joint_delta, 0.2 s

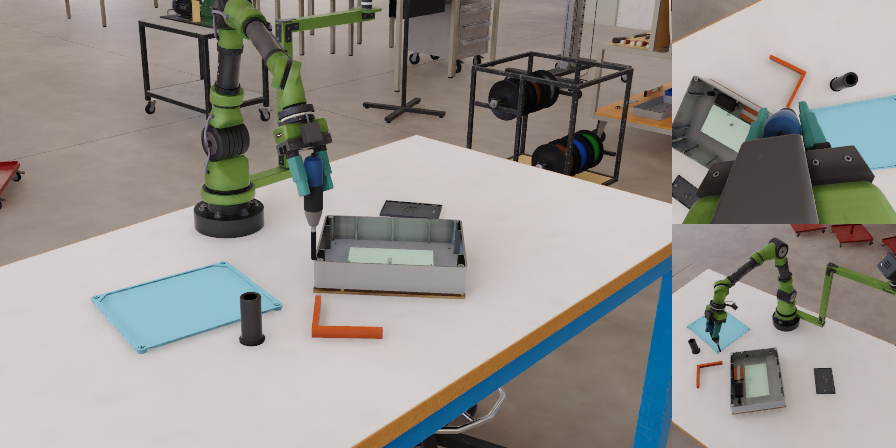R joints 3 7 -16 103 -6 51 -25, 444 -132 251, 45 -9 -89, -19 -98 1, 42. Camera 1523 -1155 803, -65 65 -39, 71 71 0

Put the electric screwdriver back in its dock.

R600552497424607573217460
